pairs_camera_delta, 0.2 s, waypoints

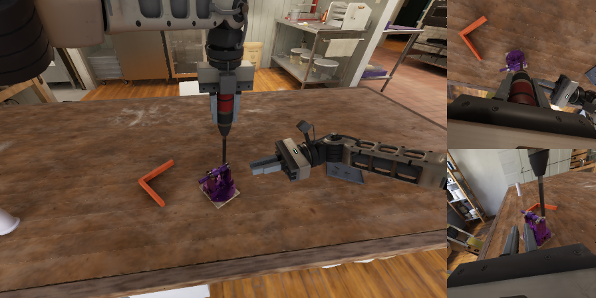R 84 49 477, -97 24 4, -13 -64 76, 12. L 3 -77 435, 0 75 66, 99 -9 11, 37. Base. Camera 476, 0 -76 -65

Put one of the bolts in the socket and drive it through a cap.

R: position x=-1 y=+1 z=+0 rotation rx=+0.0 ry=+0.1 rz=+0.5 | L: position x=+0 y=+2 z=+4 rotation rx=+0.0 ry=+0.0 rz=+0.0 grip=-37 | base forward=+0 left=+0 turn_left=+0.0
